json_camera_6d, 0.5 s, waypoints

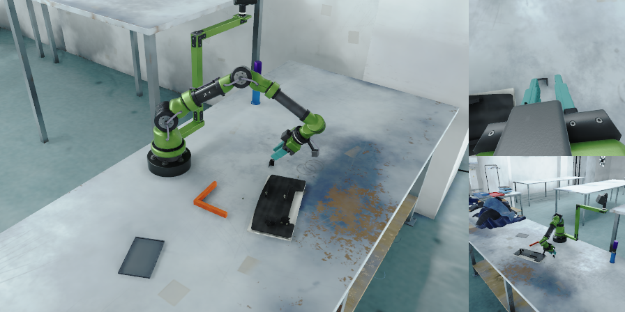R 162 -11 1690, -58 47 67, 28 -65 70, 29. Camera 1005, 3 -82 -56
{"arm": {"position": [0.162, -0.011, 1.690], "rotation": [-0.763, -0.597, -0.248, 0.282, -0.653, 0.703], "gripper": 0.029}}

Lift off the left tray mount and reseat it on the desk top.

{"arm": {"position": [0.151, -0.011, 1.682], "rotation": [-0.913, 0.257, -0.317, -0.347, -0.898, 0.270], "gripper": 0.032}}
